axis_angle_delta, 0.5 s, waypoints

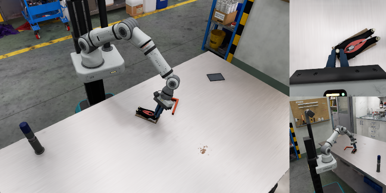R 648 226 51, 11 -44 -89, -97 -25 1, 11. Base. Camera 1333 -184 979, -64 31 -70, 41 91 2

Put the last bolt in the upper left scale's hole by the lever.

position: -0.1 0.0 -0.4; rotation: 0.76 0.65 0.01 0.3; gripper: 0.0
base: 0.0 0.0 0.0
